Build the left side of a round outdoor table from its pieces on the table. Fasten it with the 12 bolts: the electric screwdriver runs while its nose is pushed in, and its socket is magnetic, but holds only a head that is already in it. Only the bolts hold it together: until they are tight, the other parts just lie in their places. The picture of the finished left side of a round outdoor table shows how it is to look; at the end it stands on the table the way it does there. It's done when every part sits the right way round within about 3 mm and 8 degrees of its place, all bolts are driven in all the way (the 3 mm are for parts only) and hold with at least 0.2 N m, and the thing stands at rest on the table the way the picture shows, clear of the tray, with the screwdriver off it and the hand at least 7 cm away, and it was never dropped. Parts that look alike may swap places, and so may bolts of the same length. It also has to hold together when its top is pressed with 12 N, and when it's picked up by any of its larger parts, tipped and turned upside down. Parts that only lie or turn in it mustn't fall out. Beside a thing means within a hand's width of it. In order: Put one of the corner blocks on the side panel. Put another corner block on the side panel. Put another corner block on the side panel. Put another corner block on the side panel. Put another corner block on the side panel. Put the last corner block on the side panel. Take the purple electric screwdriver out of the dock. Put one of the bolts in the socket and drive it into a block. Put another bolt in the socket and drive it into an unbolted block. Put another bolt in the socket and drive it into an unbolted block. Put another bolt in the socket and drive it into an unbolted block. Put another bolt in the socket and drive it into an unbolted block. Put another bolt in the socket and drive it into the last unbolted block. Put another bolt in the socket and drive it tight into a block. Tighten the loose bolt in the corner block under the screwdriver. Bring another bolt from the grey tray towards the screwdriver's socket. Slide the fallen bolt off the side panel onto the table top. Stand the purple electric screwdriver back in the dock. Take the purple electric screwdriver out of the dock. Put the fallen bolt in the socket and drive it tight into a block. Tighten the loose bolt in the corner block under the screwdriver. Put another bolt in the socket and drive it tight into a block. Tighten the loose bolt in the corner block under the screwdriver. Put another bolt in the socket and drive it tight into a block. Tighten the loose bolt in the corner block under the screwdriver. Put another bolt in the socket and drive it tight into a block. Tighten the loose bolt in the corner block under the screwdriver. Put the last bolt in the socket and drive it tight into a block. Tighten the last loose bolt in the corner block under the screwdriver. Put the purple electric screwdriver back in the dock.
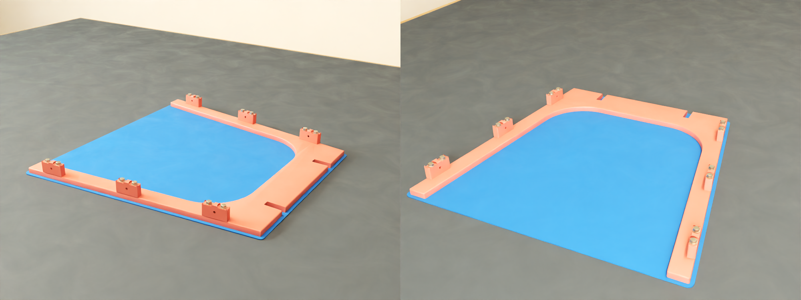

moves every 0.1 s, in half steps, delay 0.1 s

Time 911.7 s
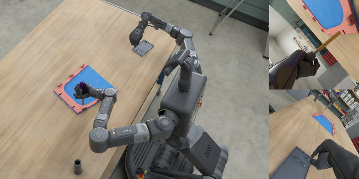C553 R551895638500600499440499420000t515537625i516556626m507544574r490541566l478539559e627848618 L455859497407510466532483407000t536437603i520464570m505465571r491470566l478471565e499832415

hold
R500496497 Ll501490483
hold
hold
Lr498487487
hold
hold
Ll500490482
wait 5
Ll499490483
hold
hold
hold
Lr499487487
hold
hold
hold
Ll500490483
Lm501491483
hold
hold
hold
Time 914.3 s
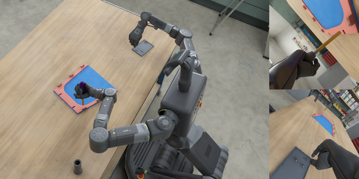C553 R550895638500600499441499419000t515536625i516557625m507544574r490541566l478539559e626848618 L456859497407510466532483407000t536437603i520464570m506465571r491470566l479471565e499832415

hold
hold
hold
hold
Lm500491483
hold
hold
hold
Lr498487488
hold
hold
hold
Lr498487487
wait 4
Rt500504499i500499500 Ll501489483
R503500497t500507499i500496500
R507502495
R508506494500498500500i500495500 Lr499487487
R508506494t500501500i500498500
